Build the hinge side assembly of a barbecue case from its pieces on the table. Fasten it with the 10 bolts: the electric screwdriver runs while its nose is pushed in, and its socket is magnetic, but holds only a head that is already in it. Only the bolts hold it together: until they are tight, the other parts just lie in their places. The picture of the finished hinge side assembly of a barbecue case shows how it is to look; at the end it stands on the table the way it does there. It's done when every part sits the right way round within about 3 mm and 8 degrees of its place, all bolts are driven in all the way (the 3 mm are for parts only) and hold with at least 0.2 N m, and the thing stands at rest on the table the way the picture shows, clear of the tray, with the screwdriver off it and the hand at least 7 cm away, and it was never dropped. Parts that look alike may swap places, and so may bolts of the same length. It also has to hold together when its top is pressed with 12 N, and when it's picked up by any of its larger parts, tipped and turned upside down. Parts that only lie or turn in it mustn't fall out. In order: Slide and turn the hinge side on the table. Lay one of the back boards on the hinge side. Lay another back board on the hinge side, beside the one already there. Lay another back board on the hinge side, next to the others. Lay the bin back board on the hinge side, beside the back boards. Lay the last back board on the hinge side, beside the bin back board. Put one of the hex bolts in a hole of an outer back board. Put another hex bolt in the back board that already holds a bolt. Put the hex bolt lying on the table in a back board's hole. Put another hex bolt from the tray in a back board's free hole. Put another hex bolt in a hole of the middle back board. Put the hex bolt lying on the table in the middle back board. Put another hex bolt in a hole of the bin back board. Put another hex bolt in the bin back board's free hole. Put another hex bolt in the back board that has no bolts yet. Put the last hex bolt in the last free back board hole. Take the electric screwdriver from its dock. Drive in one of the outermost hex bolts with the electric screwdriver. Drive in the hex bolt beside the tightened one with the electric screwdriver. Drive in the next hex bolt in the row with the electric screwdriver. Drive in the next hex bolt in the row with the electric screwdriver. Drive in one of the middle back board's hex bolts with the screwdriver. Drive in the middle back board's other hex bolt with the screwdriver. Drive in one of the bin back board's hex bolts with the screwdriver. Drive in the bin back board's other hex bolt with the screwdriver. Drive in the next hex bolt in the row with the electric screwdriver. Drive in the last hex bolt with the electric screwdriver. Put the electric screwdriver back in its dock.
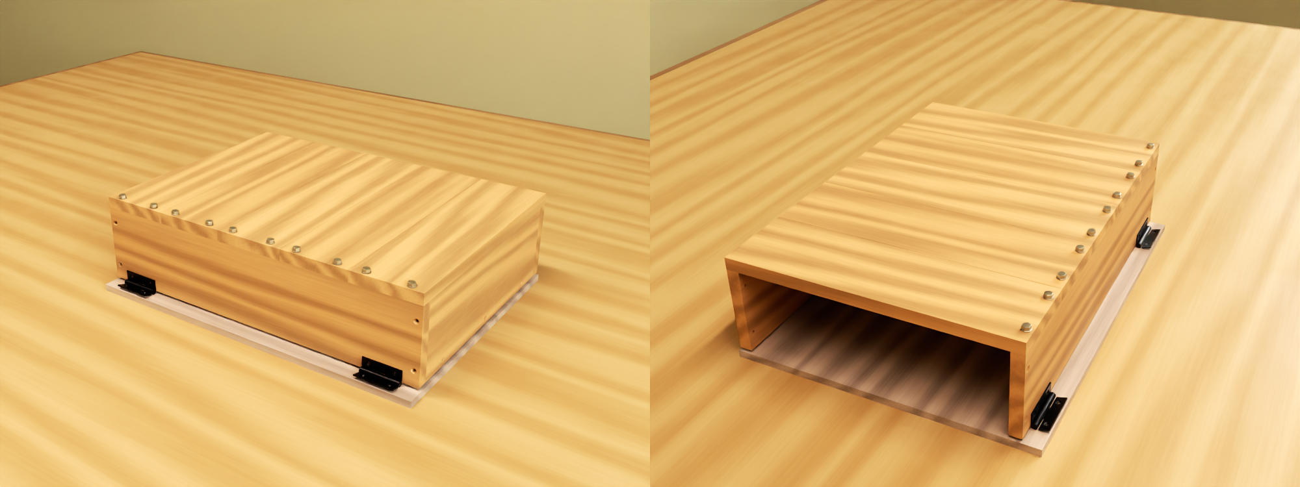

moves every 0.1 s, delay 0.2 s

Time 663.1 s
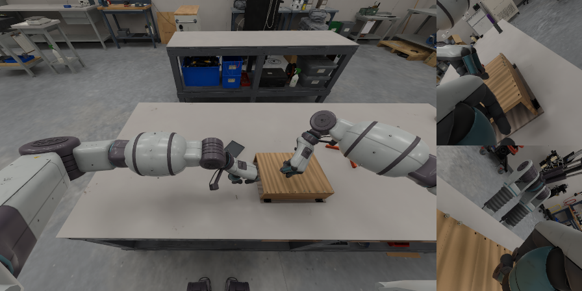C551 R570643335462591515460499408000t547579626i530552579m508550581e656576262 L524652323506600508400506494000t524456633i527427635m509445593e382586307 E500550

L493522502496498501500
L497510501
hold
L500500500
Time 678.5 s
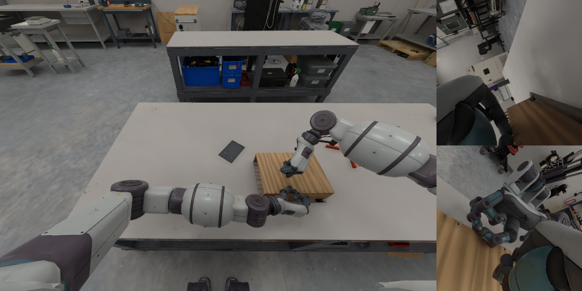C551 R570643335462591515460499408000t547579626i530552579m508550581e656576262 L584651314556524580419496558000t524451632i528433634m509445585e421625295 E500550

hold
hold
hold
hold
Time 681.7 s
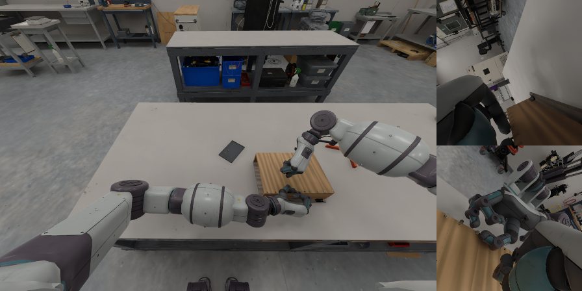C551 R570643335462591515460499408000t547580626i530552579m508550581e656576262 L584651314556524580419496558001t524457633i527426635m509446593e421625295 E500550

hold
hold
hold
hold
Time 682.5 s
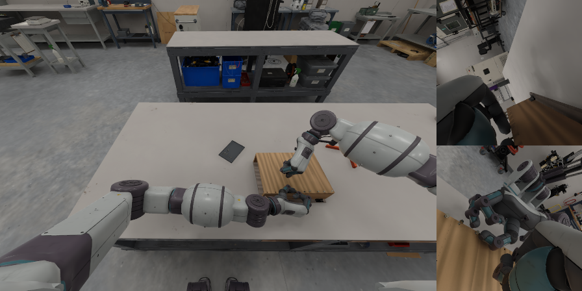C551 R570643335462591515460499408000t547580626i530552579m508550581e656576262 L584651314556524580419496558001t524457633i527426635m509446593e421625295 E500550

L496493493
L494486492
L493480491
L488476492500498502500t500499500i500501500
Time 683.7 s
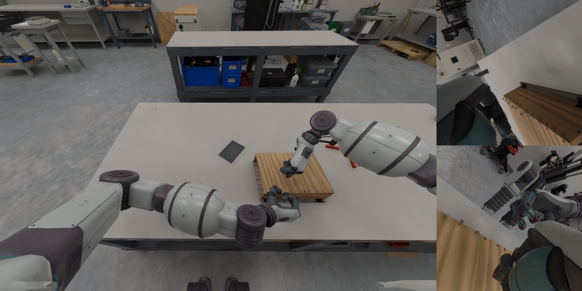C551 R570643335462591515460499408000t547580626i530552579m508550581e656576262 L557638309526531591411471535000t524456633i527427635m509446593e413617300 E500550

L467500509497487516500
L469500511496488517500
L471501513495489517500
L472501515493489517500
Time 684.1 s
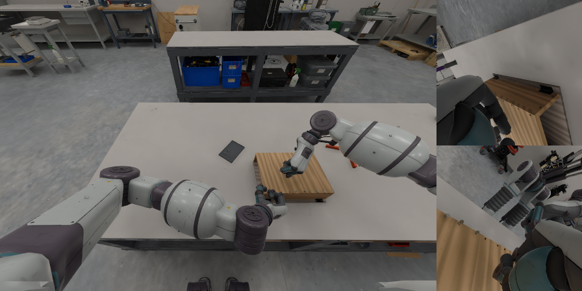C551 R570643335462591515460499408000t547580626i530552579m508550581e656576262 L544638312506537593414454524000t524456633i527427635m509446593e415614304 E500550

L473502517491490516500
L474503519489491516500
L475504521488493515500
L476504523486494514500
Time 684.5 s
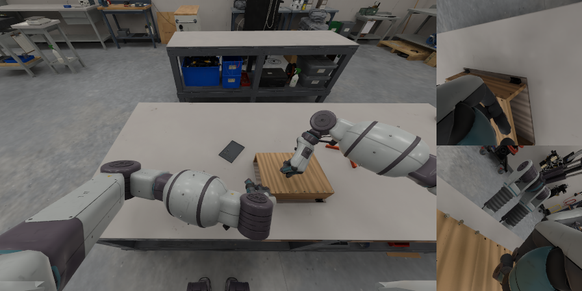C551 R570643335462591515460499408000t547580626i530552579m508550581e656576262 L532639318486546587424439520000t524456633i527427635m509446593e416611308 E500550

L478505526484495512500e495484510
L480506528483497511500
L482508530482498509500
L483509531482500508500
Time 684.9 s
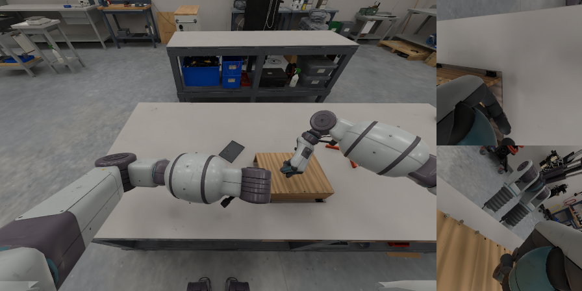C551 R570643335462591515460499408000t547580626i530552579m508550581e656576262 L522641327472559575434431530000t524456633i527427635m509446593e414605312 E500550

L484508533481501506500
L486509534481502504500
L488510534481503502500
L489510535481504500500
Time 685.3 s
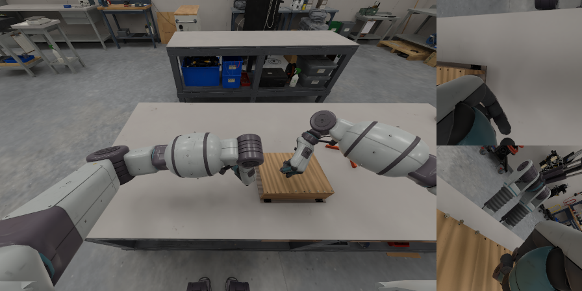C551 R570643335462591515460499408000t547580626i530552579m508550581e656576262 L515646339467574558441436548000t524456633i527427635m509446593e411600314 E500550

L490511536481505498500
L491512536482505497500
L493513536482506496500
L496513537483506494500
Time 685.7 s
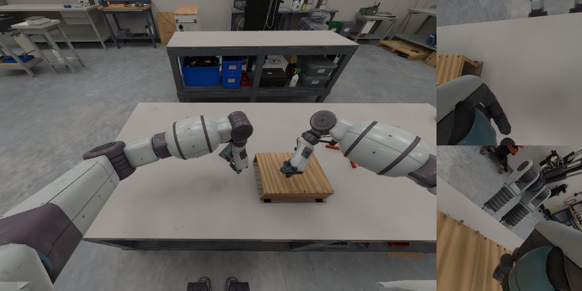C551 R570643335462591515460499408000t547580626i530552579m508550581e656576262 L511651353472588538444452567000t524456633i527427635m509446593e412598315 E500550

L497513538484506493500
L499514538485507492500
L502515539485507491500
L503515540486507490500
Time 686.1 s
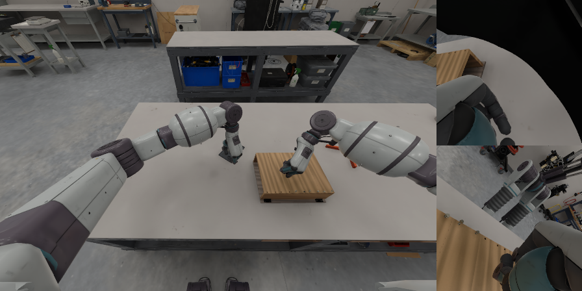C551 R570643335462591515460499408000t547580626i530552579m508550581e656576262 L510657367483597518447476581000t524456633i527427635m509446593e419597318 E500550

L504515540487506490500
L504513534490505491500
L503510523493504494500
L502505513497503497500
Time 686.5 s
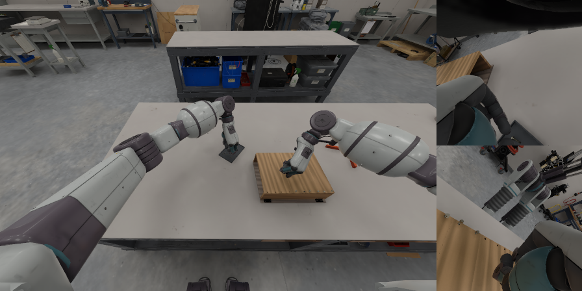C551 R570643335462591515460499408000t547580626i530552579m508550581e656576262 L512663382499600499453501588000t524456633i527427635m509446593e438594323 E500550

L500502505
hold
hold
hold
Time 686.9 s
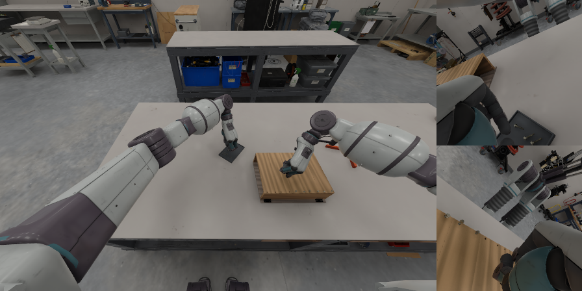C550 R570643335462591515460499408000t547580626i530552579m508550581e656576262 L513664385502600495455505589000t524456633i527427635m509446593e444592324 E500550

hold
hold
hold
hold
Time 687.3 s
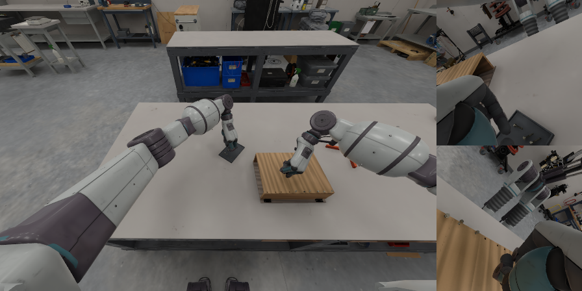C551 R570643335462591515460499408000t547580626i530552579m508550581e656576262 L513664385502600496455504589000t524456633i527427635m509446593e444592324 E500550

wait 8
L499502500501500500500
L496505498503501501500
L491510495505501502500
L487514492507502503500
L487517492507502504500
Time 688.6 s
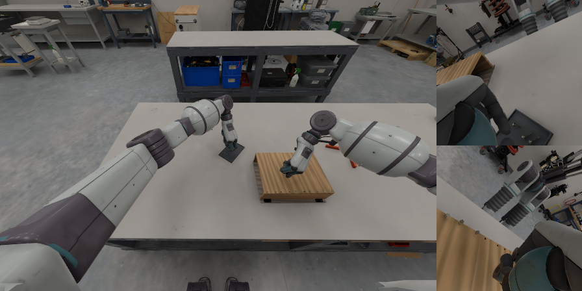C551 R570643335462591515460499408000t547580626i530552579m508550581e656576262 L512666385500600499456501590000t524456633i527427635m509446593e440594323 E500550

L491515495505502503500e485505496
L495513497503501501500
L498510499
L500506499500500500500
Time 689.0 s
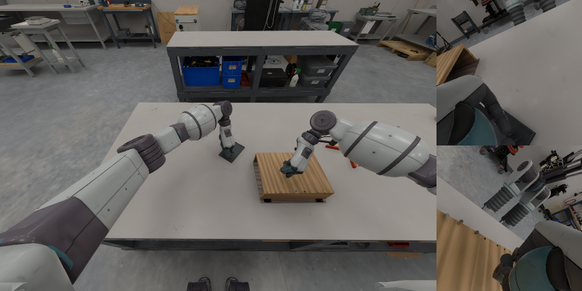C550 R570643335462591515460499408000t547580626i530552579m508550581e656576262 L507672382496600507458492591000t524456633i527427635m509446593e434597321 E500550

hold
L500501500
hold
hold
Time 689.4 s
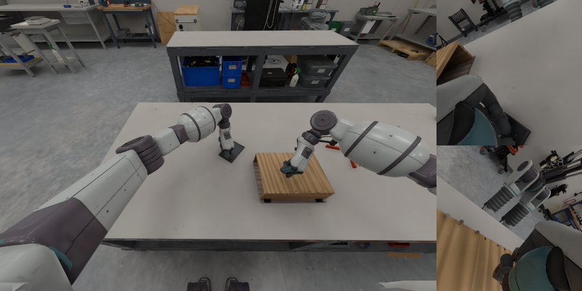C551 R570643335462591515460499408000t547580626i530552579m508550581e656576262 L507674382496600508458491590000t524456633i527427635m509446593e434597321 E500550

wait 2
L500502500
L501503500
L501504500
L501505500
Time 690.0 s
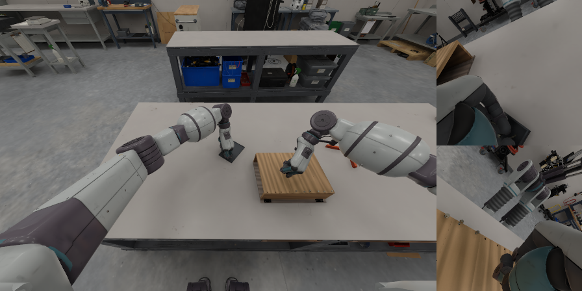C551 R570643335462591515460499408000t547580626i530552579m508550581e656576262 L507674382496600508458491590000t524456633i527428635m509446593e434597321 E500550

L500506500
L500500500
Li499498503
Li499497503
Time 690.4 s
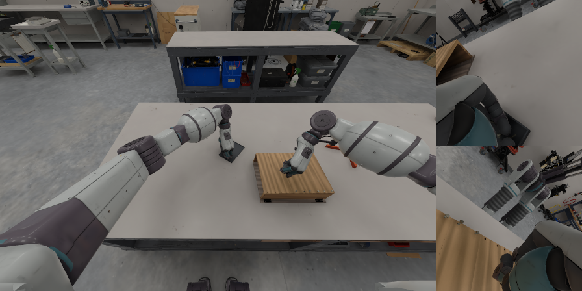C550 R570643335462591515460499408000t547580626i530552579m508550581e656577262 L507675382496600508458492591000t524456633i527430633m509446593e435598321 E500550

hold
hold
hold
Li499497502
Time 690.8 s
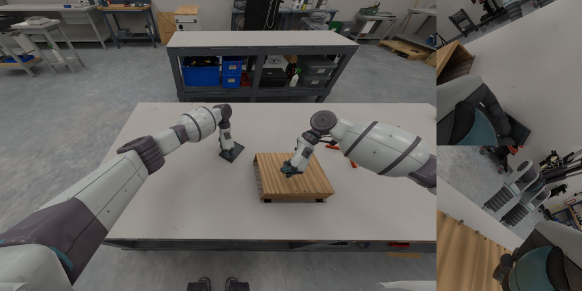C550 R570643335462591515460499408000t547580626i530552579m508550581e656576262 L507674382496600508458491591000t524456633i527428635m509446593e434597321 E500550

hold
L500502500
Lt500499500i500500501
L500503500t500498499i500501499
Lt500497499i500503499m500500497
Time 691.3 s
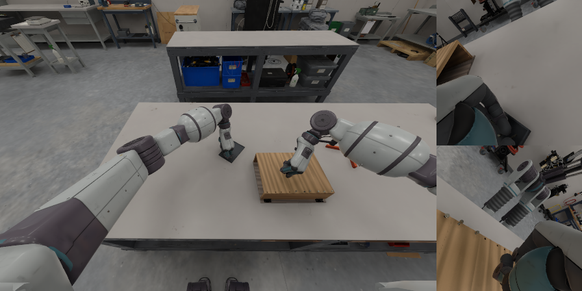C550 R570643335462591515460499408000t547580626i530552579m508550581e656576262 L507674382496600508458491591000t524456633i527428635m509446593e434597321 E500550

Lt501496498i501503498m500501496
hold
Li500502500m500500496
L500501500t500499500m500500496
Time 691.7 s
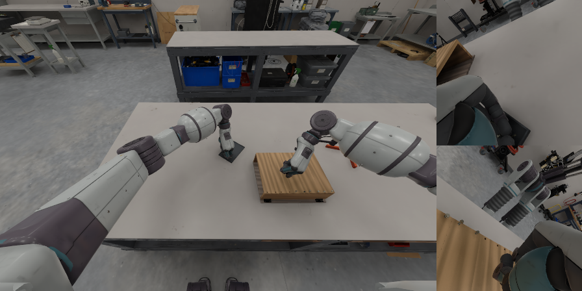C551 R570643335462591515460499408000t547580626i530552579m508550581e656576262 L507675382496600508458491590000t525452632i528432633m509447589e435598320 E500550

L500502500t500499500m500500496
L500503500t500498500i500501500m500500496
L500503500m500500496
L500503500m500500496
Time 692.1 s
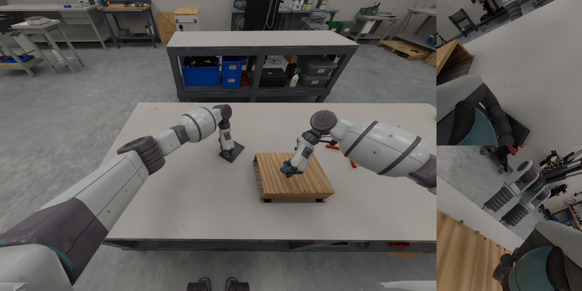C550 R570643335462591515460499408000t547580626i530552579m508550581e656576262 L507675382496600508458491590000t525451632i528434633m509446584e435598321 E500550

Lm500500497
Lm500499497
Lt500498499
Lm500498499
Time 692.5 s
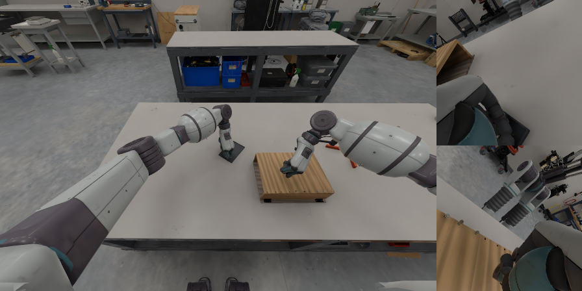C550 R570643335462591515460499408000t547580626i530552579m508550581e656576262 L507675382496600508458491591000t525451632i528434633m509446580e435598321 E500550

Lm500499499e511522487
hold
L501503498498500499500
L502502500496500499500t500499500i500499502m500500501
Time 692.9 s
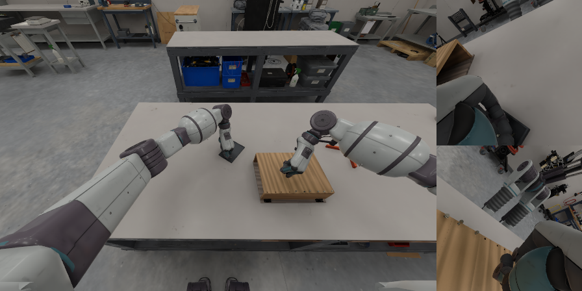C550 R570643335462591515460499408000t547580626i530552579m508550581e656576262 L507675382497600507458492591000t525451632i528435632m509444579e438603317 E500550

L504503498493500497500i500500501m500500502
L499500501502500501500
L497500502505500502500m500500502
hold
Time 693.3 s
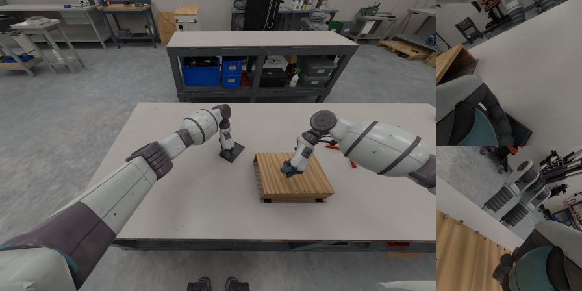C551 R570643335462591515460499408000t547580626i530552579m508550581e656576262 L508675381498600503458496591000t525451632i528434633m509444580e440603318 E500550

hold
L500501500
hold
L501501499498500499500
